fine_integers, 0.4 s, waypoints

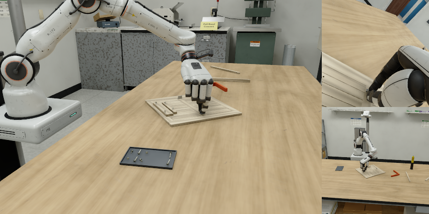R 719 200 796, 5 -8 -100, 52 -85 10, 0, tips 21 58 176, 23 76 178, 9 64 89, -14 61 79, -31 60 72. Base. Camera 857 -805 1167, -28 90 -34, 96 29 -1
71924,19979,79624,29325,8244,429,0,2149,5829,17647,2327,7558,17807,900,6420,8924,-1424,6102,7940,-3109,5957,7199,0,0,0

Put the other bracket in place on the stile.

71905,20008,79443,29295,8381,453,0,2242,6472,17420,2416,6961,17586,894,6352,8931,-1483,6014,8010,-3040,5931,7221,-64,4,0
